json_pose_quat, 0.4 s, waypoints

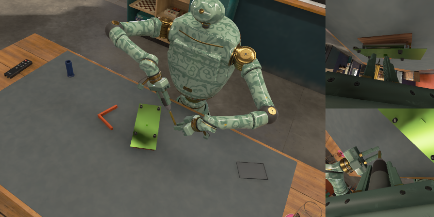R 459 10 1021, 3 55 -83, -24 -80 -54, 33. L 466 99 901, -7 -74 -67, 100 -9 0, 18. Base. Camera 1310 405 1930, -63 -30 -71, -51 85 9
{"right": {"position": [0.459, 0.010, 1.021], "rotation": [0.288, -0.950, 0.122, 0.019], "gripper": 0.033}, "left": {"position": [0.466, 0.099, 0.901], "rotation": [0.273, 0.677, 0.615, -0.298], "gripper": 0.018}, "base": [0.000, 0.000, 0.000]}

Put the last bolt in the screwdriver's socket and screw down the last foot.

{"right": {"position": [0.411, -0.043, 1.040], "rotation": [0.135, -0.989, 0.058, 0.004], "gripper": 0.023}, "left": {"position": [0.452, 0.229, 0.966], "rotation": [0.129, 0.758, 0.627, -0.127]}}
